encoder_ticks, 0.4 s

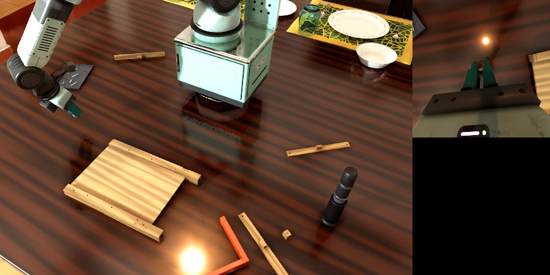R joints 27 62 -7 82 -6 58 -25, 385 -319 76, -41 3 -91, 5 100 1, 13. Camera 919 451 813, -61 -34 -71, -49 87 0
2358,2755,1968,2981,1979,2707,1766,13

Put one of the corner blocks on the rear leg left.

2350,2674,2029,3112,2016,2476,1760,9
